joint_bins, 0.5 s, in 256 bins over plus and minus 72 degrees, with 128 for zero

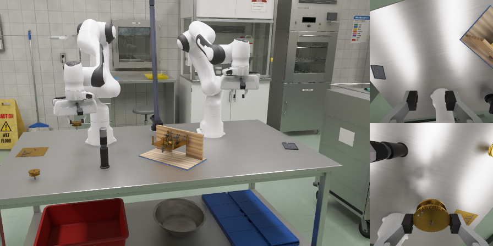R joints -14 -23 -3 159 -2 43 -30, 412 -472 234, 1 -1 -100, 25 -97 1, 49. L joints -53 -31 50 135 25 68 -31, 499 341 349, 0 1 -100, -23 -97 -1, 38. Camera 2079 -364 663, -93 25 -26, 25 97 2

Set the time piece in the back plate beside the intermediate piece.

153 124 134 126 131 135 96 130 128 128 128 128 128 128 128 121
